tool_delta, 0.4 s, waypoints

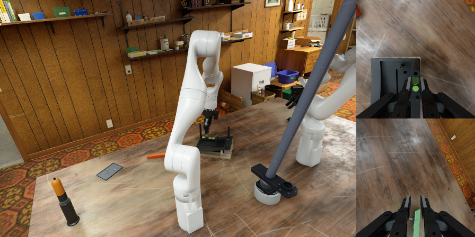R 626 555 1200, -52 80 30, -3 -37 93, 20. L 109 613 1073, -12 99 4, 33 0 94, 15. Camera 708, -4 44 90, 100 9 0

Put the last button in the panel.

R339474489459494487500 L500500501500500500485
